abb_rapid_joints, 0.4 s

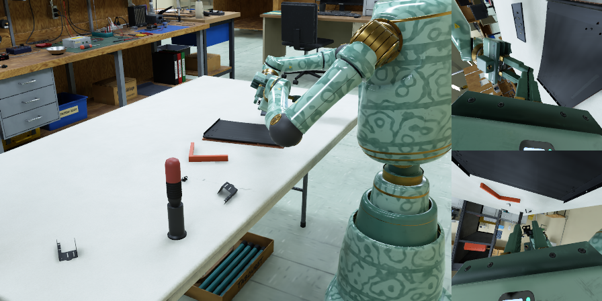R joints 65 24 -65 68 142 -77 -88, 533 -10 132, -18 88 -45, -82 -38 -42, 23. L joints 44 35 -60 115 42 -46 -85, 504 8 142, 56 -69 -46, 11 61 -79, 1. Torso joints 297. Base. Camera -249 1512 648, 48 -79 -38, -86 -52 -2
T_ROB_R: MoveAbsJ [64.8,24.4,-65.1,67.5,142.0,-76.8,-87.9], vmax, fine, tool0;
T_ROB_R: g_MoveTo 22.7;
T_ROB_L: MoveAbsJ [44.1,35.0,-59.8,115.5,41.7,-46.4,-84.7], vmax, fine, tool0;
T_ROB_L: g_MoveTo 0.9;
Set_torso [296.7];
Set_base [0.0,0.0,0.0];

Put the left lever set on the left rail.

T_ROB_R: MoveAbsJ [65.2,25.4,-64.6,67.7,143.0,-78.2,-87.5], vmax, fine, tool0;
T_ROB_L: MoveAbsJ [44.1,35.0,-59.8,115.5,41.6,-46.4,-84.7], vmax, fine, tool0;
T_ROB_L: g_MoveTo 0.0;
Set_base [-0.1,0.0,0.0];
